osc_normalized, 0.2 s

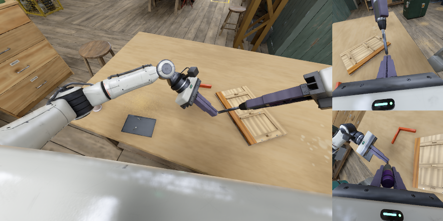R 401 -235 222, 17 60 -78, 30 -79 -54, 29. L 425 -145 115, -21 -80 -55, -97 26 0, 2. Base. Camera 140 10 528, 54 8 -84, 14 -99 0

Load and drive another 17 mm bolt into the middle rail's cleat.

[0.000, 0.000, 0.000, 0.000, 0.000, 0.000, 1.00, -0.003, -0.006, 0.006, 0.061, -0.015, 0.003, 0.99, 0.000, 0.000, 0.000]
